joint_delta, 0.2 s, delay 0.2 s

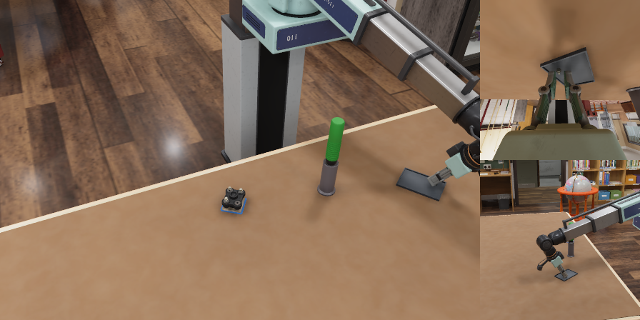R joints -11 76 140 141 1 -103 1, 650 117 30, -47 -8 -88, 17 -99 0, 15. Torso joints 685. Base. Camera 1270 -720 879, -69 30 -66, 40 92 0

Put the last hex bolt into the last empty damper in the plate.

R499495501501496505493500
